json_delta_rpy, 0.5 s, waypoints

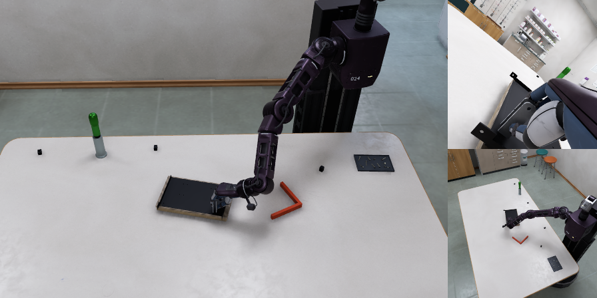R 388 -649 56, -13 -38 -92, -42 -81 40, 0, tips 14 31 103, 19 47 104, 6 37 53, -9 36 47, -18 35 43. Base. Camera 1494 -906 1328, -73 19 -66, 24 97 1

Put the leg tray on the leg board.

{"arm": {"position": {"x": 0.6, "y": -0.6, "z": -0.2}, "rotation": {"roll": -1.1, "pitch": 0.4, "yaw": 0.5}, "grip": 0.13, "thumb": {"thumb_x": -0.7, "thumb_y": -8.3, "thumb_z": 1.1}, "index": {"index_x": -4.9, "index_y": 5.9, "index_z": 0.9}, "middle": {"middle_x": -0.1, "middle_y": -0.1, "middle_z": 0.9}, "ring": {"ring_x": 0.0, "ring_y": 0.0, "ring_z": 0.9}, "little": {"little_x": 0.3, "little_y": 0.0, "little_z": 0.0}}, "base": {"forward": 0.2, "left": 0.3, "turn_left": 0.0}}
